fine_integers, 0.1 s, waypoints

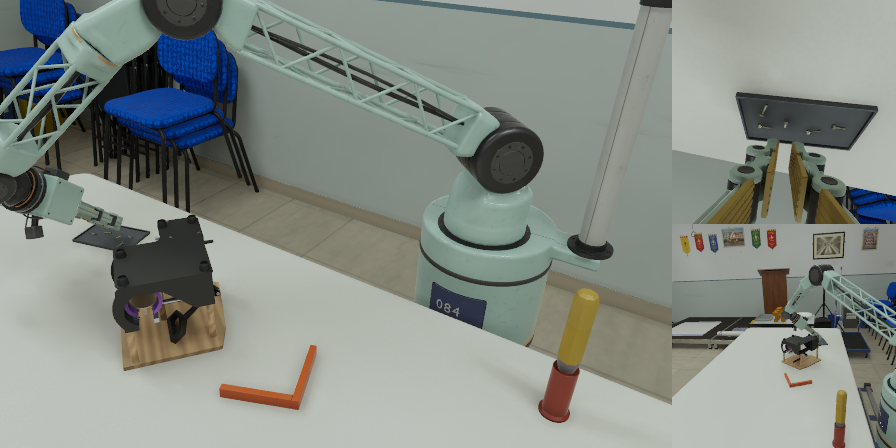R 442 -740 818, -74 -15 -66, 20 -98 0, 14. Base. Camera 1098 312 1461, -73 -47 -49, -55 83 2
44207,-74014,81790,27733,2799,-12594,1400,0,0,0

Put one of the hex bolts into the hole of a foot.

44373,-73903,81590,27597,2829,-12768,1453,14,-4,2
